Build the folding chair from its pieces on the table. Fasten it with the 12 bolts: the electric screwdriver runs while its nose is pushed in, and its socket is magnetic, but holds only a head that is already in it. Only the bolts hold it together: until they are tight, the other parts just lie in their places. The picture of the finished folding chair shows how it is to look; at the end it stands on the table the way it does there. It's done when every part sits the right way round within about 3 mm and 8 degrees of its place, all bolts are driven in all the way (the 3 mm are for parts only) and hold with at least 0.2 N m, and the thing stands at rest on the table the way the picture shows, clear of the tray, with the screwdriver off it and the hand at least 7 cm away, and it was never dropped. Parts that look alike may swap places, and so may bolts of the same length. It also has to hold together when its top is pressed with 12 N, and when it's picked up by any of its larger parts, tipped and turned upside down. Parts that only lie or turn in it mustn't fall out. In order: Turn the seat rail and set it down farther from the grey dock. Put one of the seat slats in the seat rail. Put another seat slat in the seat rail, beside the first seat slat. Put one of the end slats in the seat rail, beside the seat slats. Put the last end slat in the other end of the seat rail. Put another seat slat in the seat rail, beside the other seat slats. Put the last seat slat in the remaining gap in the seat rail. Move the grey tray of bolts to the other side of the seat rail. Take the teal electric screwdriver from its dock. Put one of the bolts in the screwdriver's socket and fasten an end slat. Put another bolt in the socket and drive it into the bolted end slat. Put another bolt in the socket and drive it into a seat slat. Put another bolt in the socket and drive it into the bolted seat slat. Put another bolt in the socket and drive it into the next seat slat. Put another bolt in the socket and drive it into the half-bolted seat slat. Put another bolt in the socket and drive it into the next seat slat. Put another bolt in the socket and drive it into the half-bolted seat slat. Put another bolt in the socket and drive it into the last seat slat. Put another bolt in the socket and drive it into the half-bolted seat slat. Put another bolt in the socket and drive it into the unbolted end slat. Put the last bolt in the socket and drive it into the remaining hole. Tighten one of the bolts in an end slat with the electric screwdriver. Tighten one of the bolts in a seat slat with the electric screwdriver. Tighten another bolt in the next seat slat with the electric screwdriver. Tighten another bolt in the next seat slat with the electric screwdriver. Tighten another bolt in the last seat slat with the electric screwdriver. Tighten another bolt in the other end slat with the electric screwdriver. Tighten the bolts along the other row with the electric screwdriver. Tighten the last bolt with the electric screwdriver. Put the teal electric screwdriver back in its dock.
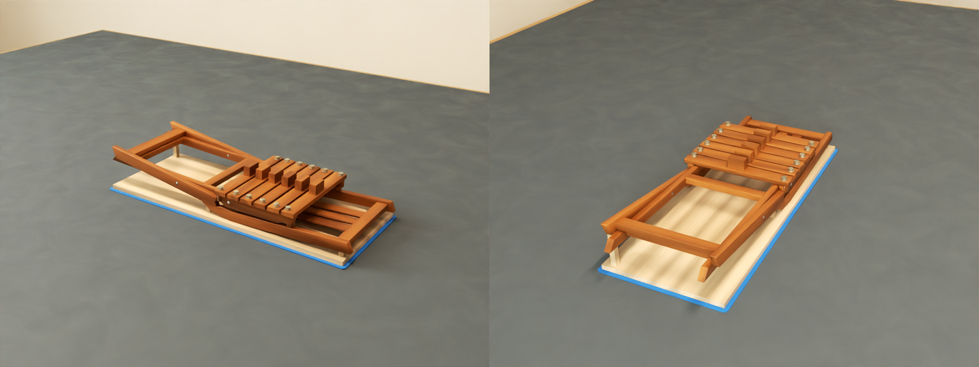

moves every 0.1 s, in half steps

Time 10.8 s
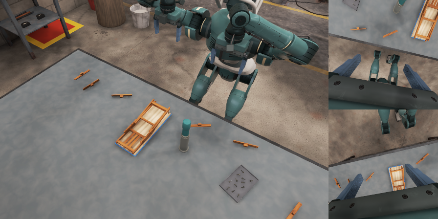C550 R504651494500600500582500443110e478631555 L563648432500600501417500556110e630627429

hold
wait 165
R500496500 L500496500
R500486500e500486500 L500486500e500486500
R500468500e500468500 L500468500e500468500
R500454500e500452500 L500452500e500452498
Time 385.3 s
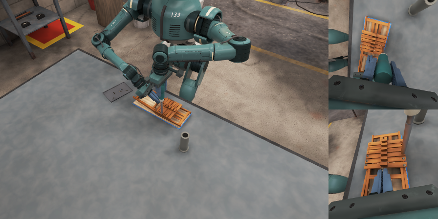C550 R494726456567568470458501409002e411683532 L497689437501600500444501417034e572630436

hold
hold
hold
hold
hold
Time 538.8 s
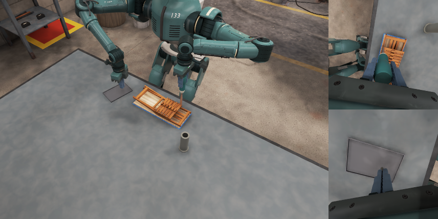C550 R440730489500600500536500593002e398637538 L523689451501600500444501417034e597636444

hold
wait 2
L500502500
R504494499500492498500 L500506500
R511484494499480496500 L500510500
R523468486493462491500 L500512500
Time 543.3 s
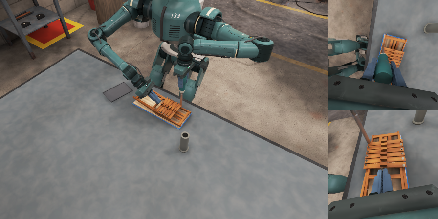C550 R494726456567568469458500409002e409674528 L523689451501600500444501417034e598635444

L496478499
L494476497
L492474497
L493472495
R498504502 L490472496
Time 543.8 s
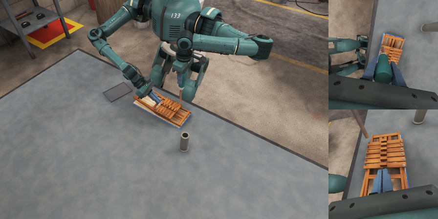C550 R494726456567568469458500409002e409674528 L521682450501600500444501417034e596633443

R495498503 L489472496
R490484500500500500500 L485472493
R483468495499500496500 L479472490
R474460485495500491500 L464472484
R465460478493500484500 L449472477
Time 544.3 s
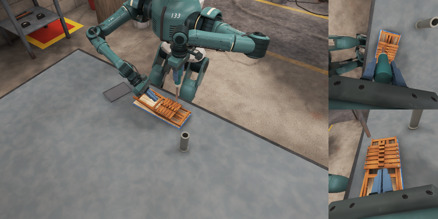C550 R490720454569565468458500409002e406672530 L515675447501600501444501417034e591629442

R459466469490500476500 L432472468e434468484
R456474462487500469500 L418472459
R453480457484500465500 L409472454
R453482457484500465500 L406474455
R457482458484500465500 L410478460
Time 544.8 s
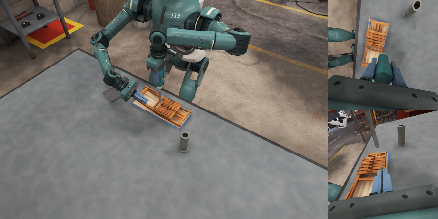C550 R478713444584538462459501409002e408685536 L493668437501600501444501417034e570623438

R462484461483500467500 L417482465
R476486465486500473500 L431488474
R489488468491500480500 L446492485
R507490473494500489500 L466498494e469492505
R516494478 L484500501
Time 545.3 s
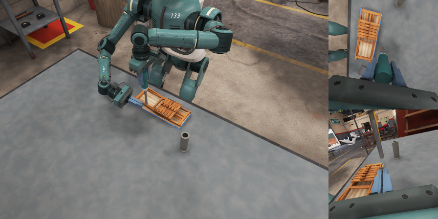C550 R474710436590518460459500409002e417693532 L479667432501600500444501417034e553621438

R517496485 L494500501
R514498488500502500500
L500500500
hold
hold
hold
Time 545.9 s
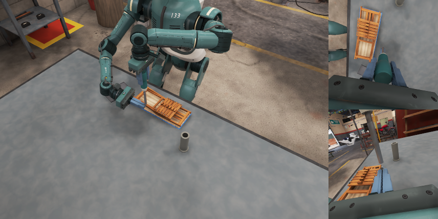C550 R477710434590518459458500409002e419692530 L478667432501600500444501417034e552620438

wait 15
L498500502
L493502505
L491504507
L491504505
L493502503
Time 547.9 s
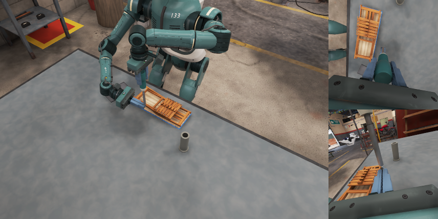C550 R477710434590518459458500409002e419692530 L477668433501600500444501417034e551621438

R500498500 L498502502
L500504502
L500504502
L500504500
L500502500
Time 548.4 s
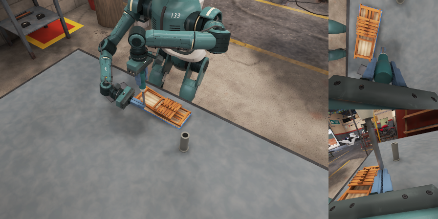C550 R477710434590518459458500409002e419692530 L476669433501600500444501417034e551621438

hold
L500500500
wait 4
L500502500
L500504500
L500506500
hold
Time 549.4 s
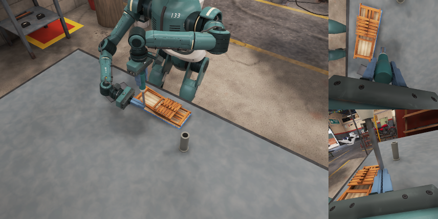C550 R477710434589518459458500409002e419692530 L476670433501600500444501417034e551622438

L500506500
hold
L500506500
L500506500
L500508500
hold
L500508502
hold
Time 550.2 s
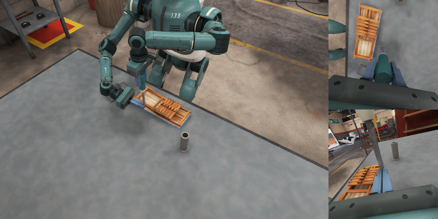C550 R477710434589518459458500409001e419692530 L476670433501600500444501417034e551622438

L502508502
hold
hold
L500502500
L500500500
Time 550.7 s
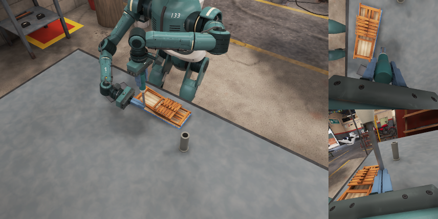C550 R477710434589518459458500409001e419692530 L476670434501600500444500417034e551622438

L500498500
hold
L502500500
hold
hold
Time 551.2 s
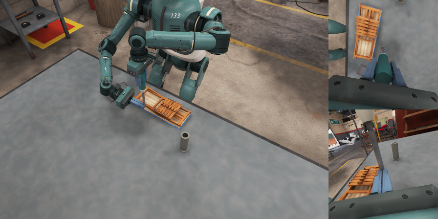C550 R477710434590518459458500409001e419692530 L476670433500600500444500417034e551622438

hold
hold
R500500500500500500514
R500500500500500500508
hold
hold
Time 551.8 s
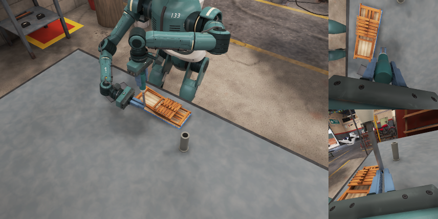C550 R477710434589518459458500409007e419692530 L476670434501600500444501417034e551622438

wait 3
L500496500
L500494500
R495500503 L504492499
R489498506 L511490496
R484498509 L528494493
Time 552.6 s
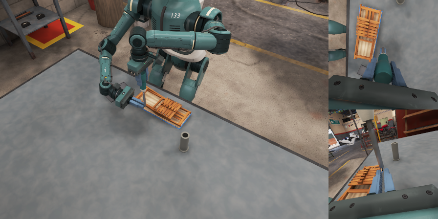C550 R476709434590518459459500409007e418692531 L477669433501600500444501417034e552621438

R480496511 L546502492
R480498509 L566514491
R484496507 L583524490
R489498504 L589532491
L585534492e584520506
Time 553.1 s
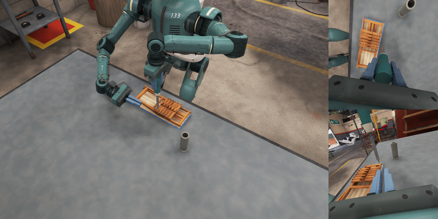C550 R471709436589518459458500409007e416692533 L495674431500600500444500417034e570626437

L568532495
L553530497
L533524500
L516516499
L506508499
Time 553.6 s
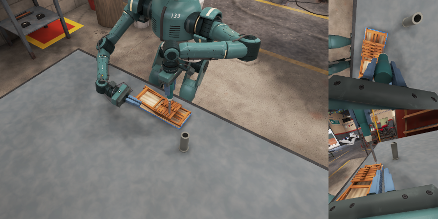C550 R471709436590518459458500409007e416692533 L507681430501600500444501417034e582630438

hold
hold
hold
hold
hold
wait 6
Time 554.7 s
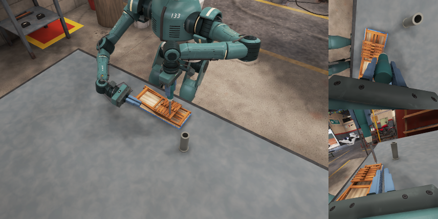C550 R471709436590518459458500409007e416692533 L507682430501600500444501417034e582630438

hold
hold
hold
hold
hold
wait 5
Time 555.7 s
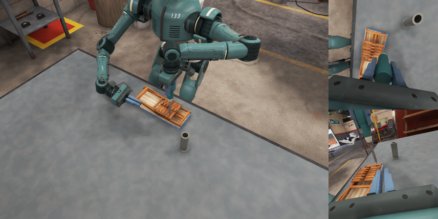C550 R471709436590518459458500409007e416692533 L507682430501600500444501417034e582630438

hold
hold
hold
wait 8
L498502502
L498508502
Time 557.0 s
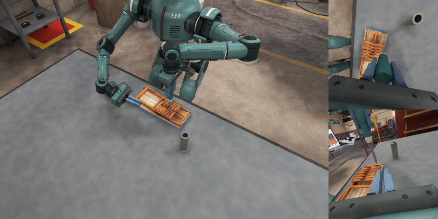C550 R471709436590518459458500409007e416692533 L507682430501600500444501417034e582630438

L497514504
L497516504
L498516502
L498514502
L500512500
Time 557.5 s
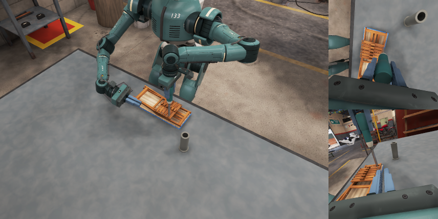C550 R471709436590518459458500409007e416692533 L507686431501600500444501417034e581632438

L500508500
L500504500
L500502502
hold
hold
hold
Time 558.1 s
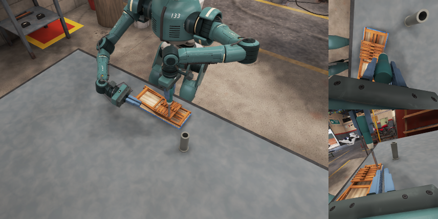C550 R471709436590518459458500409007e416692533 L507688431501600500444501417034e581632438

hold
hold
hold
L500500500
L502502498
hold
